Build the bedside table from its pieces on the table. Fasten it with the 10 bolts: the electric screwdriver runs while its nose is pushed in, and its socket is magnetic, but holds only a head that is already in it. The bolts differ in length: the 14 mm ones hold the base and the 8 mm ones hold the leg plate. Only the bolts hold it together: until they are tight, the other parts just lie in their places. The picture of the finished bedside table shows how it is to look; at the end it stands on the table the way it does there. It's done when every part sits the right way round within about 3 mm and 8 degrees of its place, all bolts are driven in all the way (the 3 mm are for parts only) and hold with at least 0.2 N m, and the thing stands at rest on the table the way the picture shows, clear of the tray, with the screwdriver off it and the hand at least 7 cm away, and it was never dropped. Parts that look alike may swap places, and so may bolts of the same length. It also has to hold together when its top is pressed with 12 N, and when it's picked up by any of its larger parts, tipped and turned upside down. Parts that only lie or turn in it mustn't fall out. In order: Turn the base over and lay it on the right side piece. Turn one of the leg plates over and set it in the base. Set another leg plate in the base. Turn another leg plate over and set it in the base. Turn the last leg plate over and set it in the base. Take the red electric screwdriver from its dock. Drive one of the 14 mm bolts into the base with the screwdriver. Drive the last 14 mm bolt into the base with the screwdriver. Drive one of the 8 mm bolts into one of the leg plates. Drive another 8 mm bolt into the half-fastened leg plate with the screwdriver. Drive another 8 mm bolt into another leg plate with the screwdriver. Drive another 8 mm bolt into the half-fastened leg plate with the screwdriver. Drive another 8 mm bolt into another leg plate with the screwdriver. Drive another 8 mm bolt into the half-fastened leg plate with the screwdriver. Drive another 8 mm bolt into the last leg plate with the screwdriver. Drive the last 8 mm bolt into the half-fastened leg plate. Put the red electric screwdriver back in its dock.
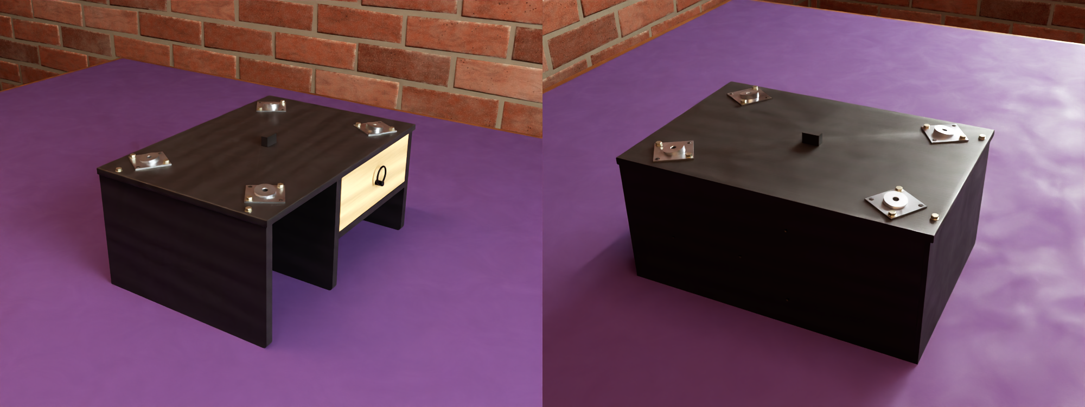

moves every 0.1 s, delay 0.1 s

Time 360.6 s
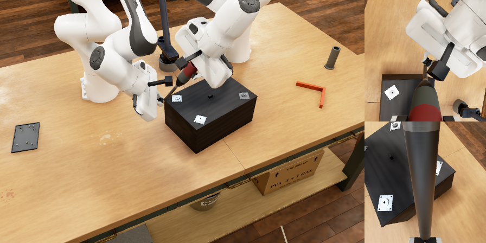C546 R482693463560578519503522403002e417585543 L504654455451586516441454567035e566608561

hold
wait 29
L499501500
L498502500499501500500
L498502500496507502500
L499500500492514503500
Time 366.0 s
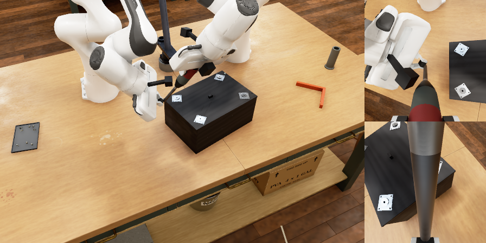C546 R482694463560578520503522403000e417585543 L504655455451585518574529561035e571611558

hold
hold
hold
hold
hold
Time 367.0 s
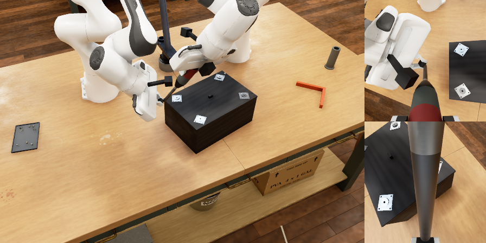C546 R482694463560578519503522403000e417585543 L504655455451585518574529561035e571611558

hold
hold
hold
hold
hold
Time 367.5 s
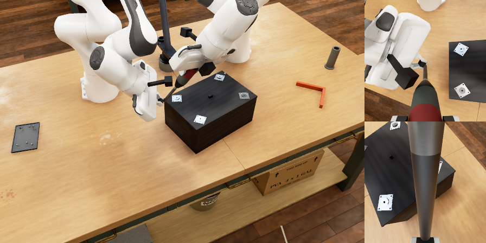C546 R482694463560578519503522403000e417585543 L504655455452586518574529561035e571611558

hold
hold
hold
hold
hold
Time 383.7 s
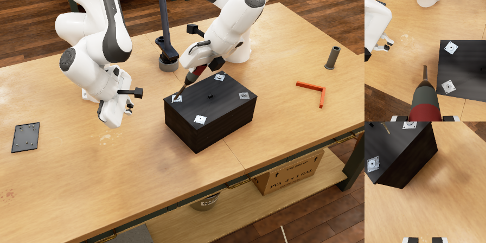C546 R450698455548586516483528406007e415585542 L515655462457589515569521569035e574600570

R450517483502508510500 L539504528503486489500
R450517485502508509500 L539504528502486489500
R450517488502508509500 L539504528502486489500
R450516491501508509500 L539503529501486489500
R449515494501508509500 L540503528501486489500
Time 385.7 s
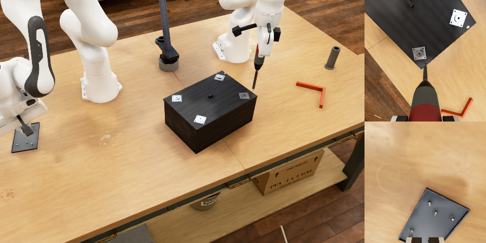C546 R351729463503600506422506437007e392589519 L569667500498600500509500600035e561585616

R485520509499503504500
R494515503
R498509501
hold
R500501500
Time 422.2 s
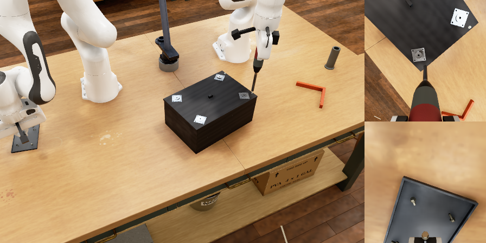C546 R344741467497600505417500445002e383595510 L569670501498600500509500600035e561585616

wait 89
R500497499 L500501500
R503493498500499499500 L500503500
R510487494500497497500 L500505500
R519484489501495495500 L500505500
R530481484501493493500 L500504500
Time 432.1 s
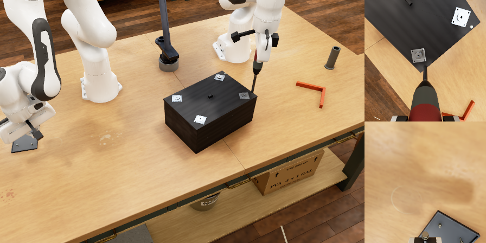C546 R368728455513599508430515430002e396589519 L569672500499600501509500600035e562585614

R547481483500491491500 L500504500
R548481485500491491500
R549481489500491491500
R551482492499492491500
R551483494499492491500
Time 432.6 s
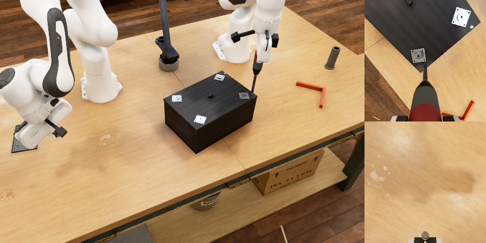C546 R393718448526596511445524420002e405587524 L569673500499600501509499600035e562585614

R552484496499492491500 L500504501
R552483498499492491500
R551482502498492491500
R550482505498492491500
R549482507498492490500
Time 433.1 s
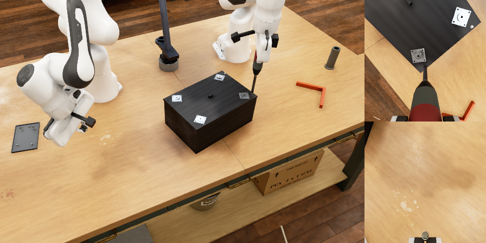C546 R417710447537592513460529413002e411586529 L569673501499600500509500600035e562585614

R550482510498492490500 L500504500
R551481512497492490500e514500522
R550481515497492490500
R548481516497492490500 L500504501
R546480515496492489500 L500504500
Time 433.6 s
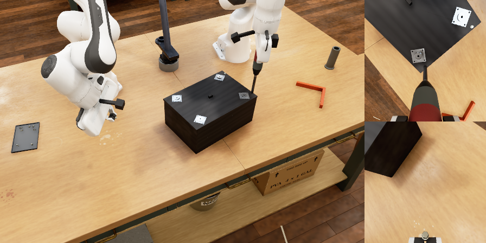C546 R446700453551585515480529407002e418585542 L569673500499600500509500600035e562585614

R545479513496492489500 L500504500
R545480512496492488500 L500504500
R546482510496492489500
R544489508496494490500
R540498507497495492500 L500504500
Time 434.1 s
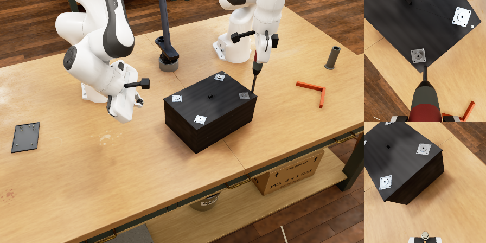C546 R467691459563576517497525403002e419585549 L569673500498600500509500600035e562585614

R531507506
R521511505499499498500
R512510503 L500504501
R506507501 L500505500
R502503500
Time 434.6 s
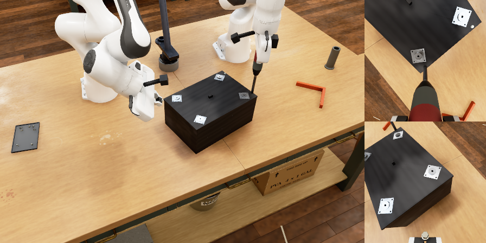C546 R482693462567572518504522402002e419585543 L569674501498600500509500600035e562585614

hold
hold
hold
hold
L500504501
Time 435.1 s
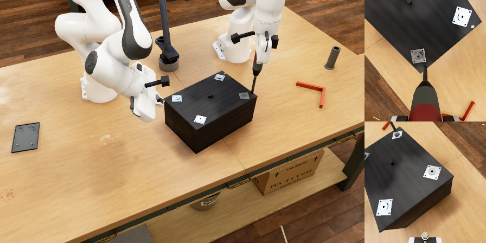C546 R482694462567572518503521402002e419585543 L569674500498600501509500600035e562585614

hold
hold
hold
hold
hold
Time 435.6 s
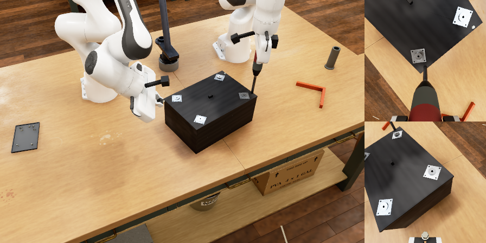C546 R482694462567572518503522402002e419585543 L569674501499600500508500600036e562585614

hold
hold
hold
hold
hold
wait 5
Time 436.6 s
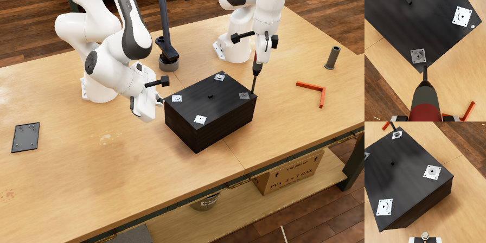C546 R482694462567572518503522402002e419585543 L569674501499600500509500600036e562585614

hold
L500503500
L500501500
L501498500
L501492500
L497486498500499501500
L488477490501495502500
L478475481503491505500
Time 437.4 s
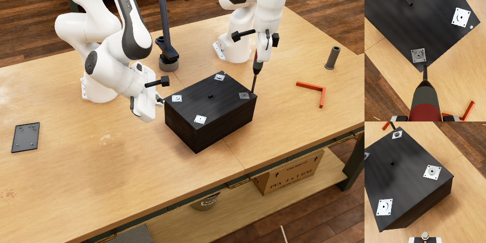C546 R482694462567572518503522402002e419585543 L568670500497600500508500600036e562585614

L470479474504487507500
L466483471504486508500
L463485470505485509500
L462484470505485509500
L463484470506485508500
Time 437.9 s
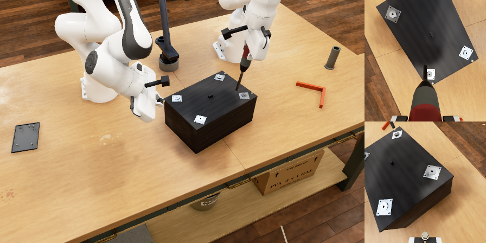C546 R482694462567572518503521402002e419585543 L551660486484599506483492598036e568587599

L464483469506485508500
L463483468506486508500
L463483468507486508500
L463484468508486508500
L465486468508486508500
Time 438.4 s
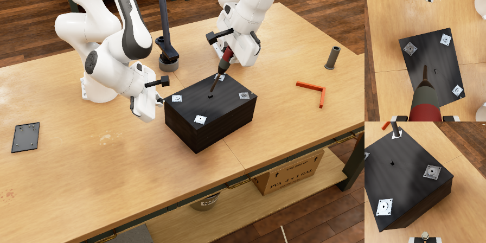C546 R482694462567572518503521402002e419585543 L532652470469594511459477588036e573594579

L465485468508486508500
L464486469508486508500
L463488472509487507500
L465495478508489506500
L473505488505493504500
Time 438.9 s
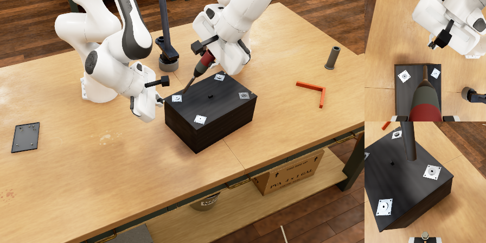C546 R482694462567572518503521402002e419585543 L514645455454588515443458570036e570609559

L482511496
R500500500 L491509500500499501500
L496505501
hold
L500500500
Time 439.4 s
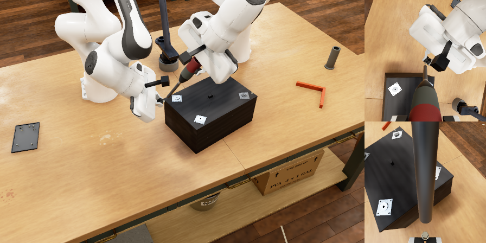C546 R482694462567572518503522402002e419585543 L507649453452586516441454566036e569611558

hold
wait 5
L500499500500500501500
hold
hold
hold
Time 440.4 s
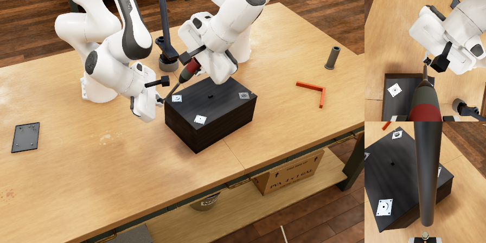C546 R482694462567572518503522402002e419585543 L507649453451586516441454567036e569611558

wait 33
L499500501
L497505502
L494510503e492497504
L493512503e488495505
L495508502
hold
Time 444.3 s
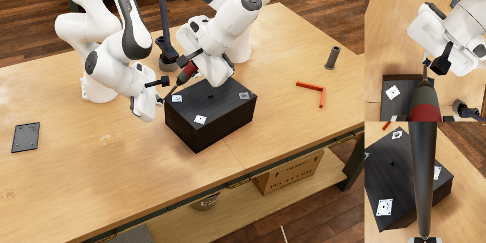C546 R482694462567572518503522402002e419585543 L504653454451586516441454567036e566609560

hold
hold
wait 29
L499500501
L498502501
L498502501498502501500
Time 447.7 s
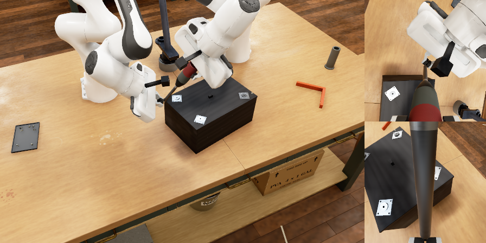C546 R482694462567572518503522402002e419585543 L504654454451586516441454567036e566609560

L499501501495509502500
L499499501491516504500
R500500500 L500499501487524506500
L501499501484530507500
L500499500482532507500
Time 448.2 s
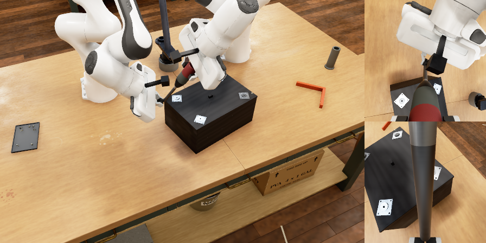C546 R482694462567572518503522402002e419585543 L503655455450585516471466590035e567609560

L500499500482532507500
L500499500483532507500
L501500500483532507500
L501500501482531507500e501501499
L501499501483531507500
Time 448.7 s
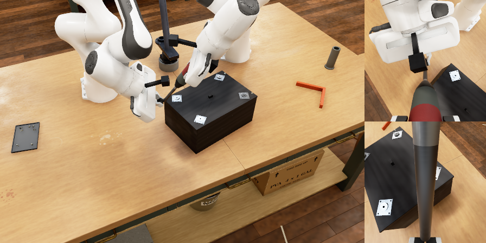C546 R482694462567572518503522402002e419585543 L504655455450585518531498595035e569610559

L500499501483530506500
L500499501485528506500
L500500501487524505500
L500500500490519505500
L500500500493514503500
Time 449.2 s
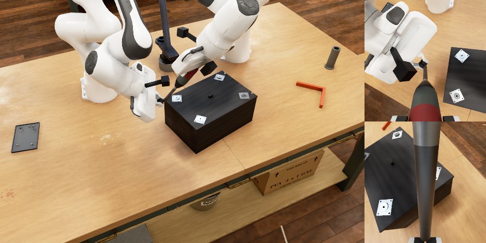C546 R482694462567572518503522402002e419585543 L504655455451585518567524570036e570611558

L500500500496509502500
hold
hold
hold
hold
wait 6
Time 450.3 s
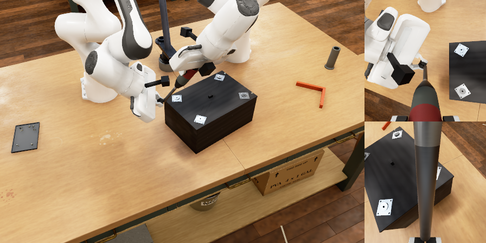C546 R482694462567572518503522402002e419585543 L504655455451585519574529561036e571612557

hold
hold
hold
hold
hold
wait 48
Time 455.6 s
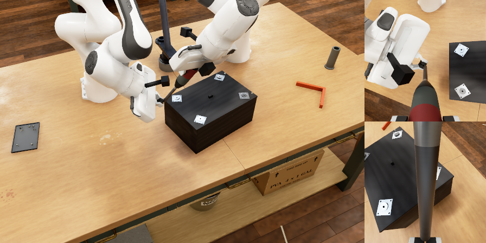C546 R482694462567572518503522402002e419585543 L504655455451585519574529561036e571612557

hold
hold
hold
hold
hold
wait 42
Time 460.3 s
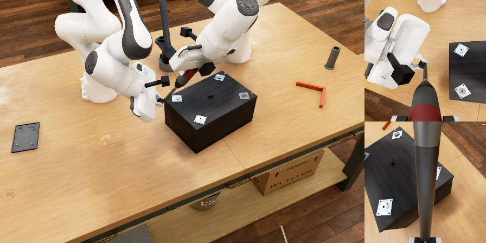C546 R482694462567572518503522402002e419585543 L504655455451585519574529561036e571612557

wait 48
R500500500500500500515
R500500500500500500511
hold
hold
hold
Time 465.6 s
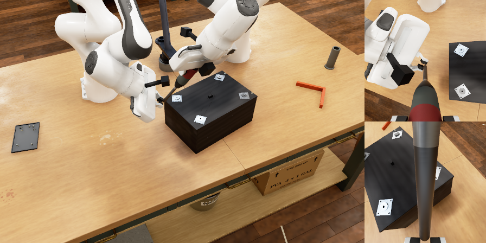C546 R482694462567572518503522402013e419585543 L503655455451585519574529561036e571612557

R498499500 L500499500499500501500
R496497499
R489495497
R481494495501501502500e502501510
R469498493502503505500 L501497501500500499500
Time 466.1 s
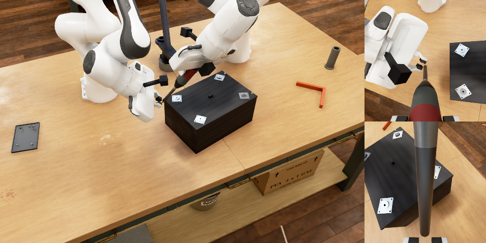C546 R479692461567572518503522402013e419585545 L503655455450585519574530560036e571611558

R459504492502504507500 L502495502500499499500
R452512490503505509500 L500496507501496496500
R450516488503506511495 L497499514502492493500
R449519485503507512500 L493501521503489491500
R449518483503507512500 L492502525503487489500
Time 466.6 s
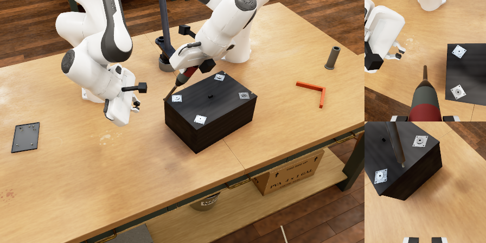C546 R459696457559579517493526404011e418585545 L503654458454587517572525565036e570608561

R450519483502507511500 L492504527503486488500
R450518483502506511500 L491504528502486488500
R449518485502506511500 L490504528501486488500
R448516488501507510500 L490505527501485488500
R448515491501507510500 L491505527501485489500
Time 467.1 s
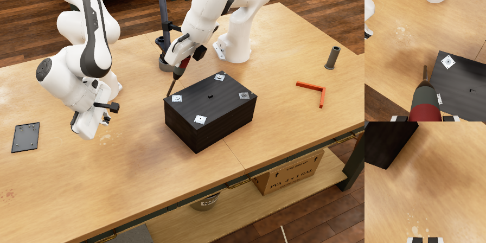C546 R433705449545588514476527407006e414585534 L499657472469594511555509583036e566598574

R447514493501506510500 L491504527500485489500
R448515496500506510500 L491503527500485489500
R447515499500506510500 L490503527499484490500
R448515503500507510500 L491504526499484490500
R448514506500507509500 L490505526498485490500
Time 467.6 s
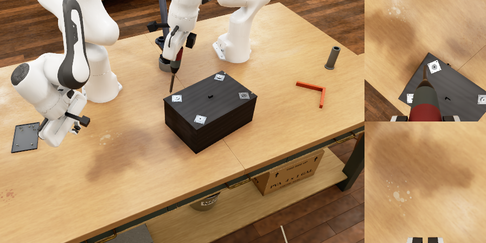C546 R406713446531594511462523411006e408586528 L494659486486599504530500596036e562592586

R448515509500507509500 L491509522498487491500
R447516511500507510500 L494513517499491494500
R449517514500507510500 L498514510500495497500
R451517517499507510500 L499510504
R452517519499507510500 L499505501
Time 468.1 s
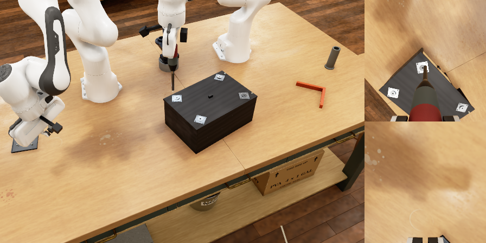C546 R378720451517598508448516416006e401587523 L490665495498600500509501600036e559590592

R452517521499508511500 L500502500
R454519522498508511500
R458521522498507510500
R468522517499506508500e475508489
R480523512499504505500 L500499500500500499500
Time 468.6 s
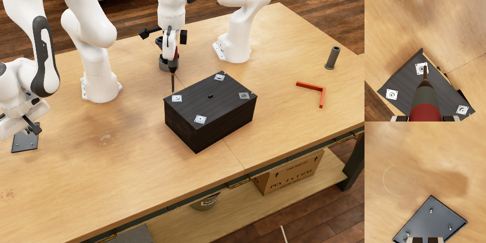C546 R353731463500600505434503425006e390590519 L490667496498600500509501600036e559590592

R490519506499502503500
R496513502
R499506500
hold
hold
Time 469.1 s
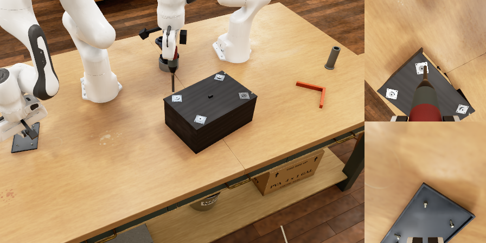C546 R349738465496600504432500427006e384593515 L490667496499600500509500600036e559590591

R500500500 L500499500
hold
hold
hold
hold
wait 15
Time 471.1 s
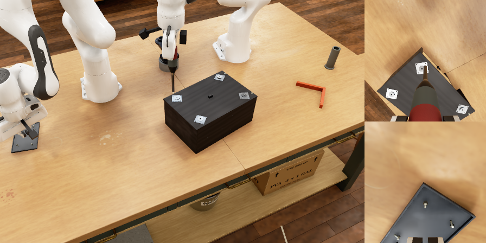C546 R349738465496600504432500427006e384593515 L490667496499600500509500600035e559590591

hold
hold
hold
hold
hold
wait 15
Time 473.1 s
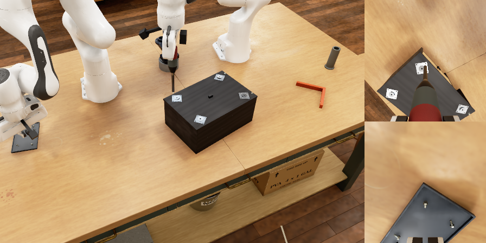C546 R349738465496600504432500427006e384593515 L490667496499600500509500600035e559590591

hold
hold
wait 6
R500503499
R501512498500501500500
R503522497500502500500
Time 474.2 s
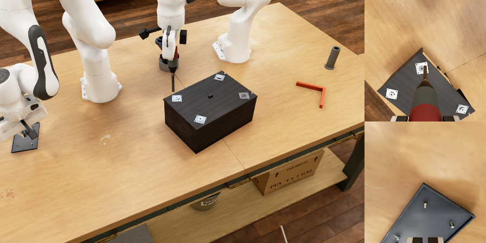C546 R349739465496600504432500427006e383594513 L490667496499600500509500600035e559590591

R503525498500503500500
R502517499
R501507500
hold
hold
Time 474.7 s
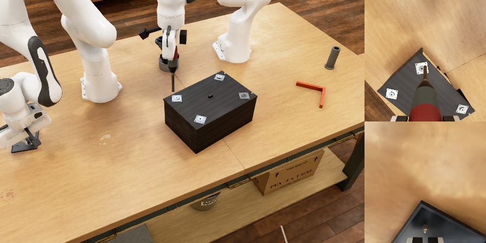C546 R350747464496600504430500429006e380598506 L490667496499600500509501600035e559590591

hold
hold
hold
hold
hold
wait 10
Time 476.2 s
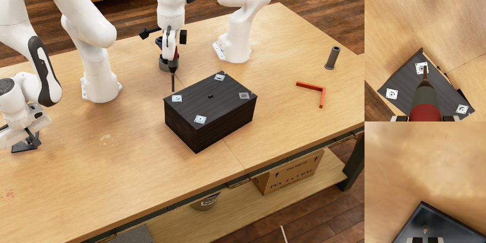C546 R350747464496600504430500429006e380598506 L490667496499600500509500600035e559590591

hold
hold
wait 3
R500501500
R500502500
R500503500
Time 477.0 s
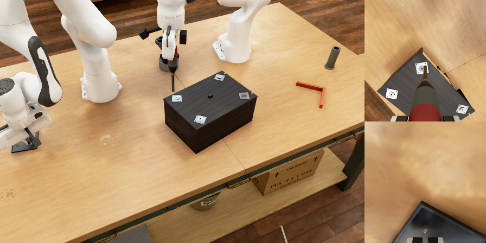C546 R350747464496600504430500429006e379599506 L490667496499600500509500600035e559590591

R500503500
hold
R500502500
hold
R500502500
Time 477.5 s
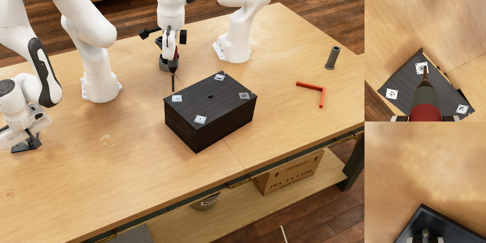C546 R350748464496600504430500429006e379599505 L490667496499600500509500600035e559590591

R500501499
hold
hold
R500500500500500500497
hold
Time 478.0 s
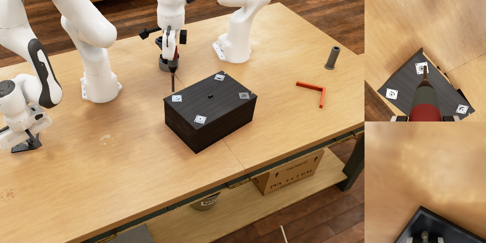C546 R350749464496600504430500429006e379600504 L490667496499600500509500600035e559590591

hold
hold
hold
R500500500500500500507
hold
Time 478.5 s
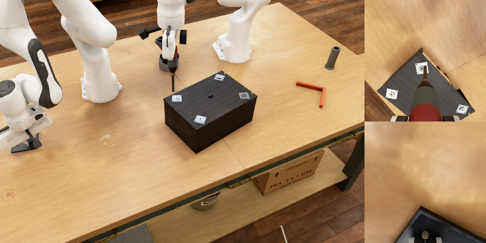C546 R350749464496600504430500429002e379600504 L490667496499600500509500600035e559590591

hold
hold
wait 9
R500500500500500500504
R500497500
R500493501
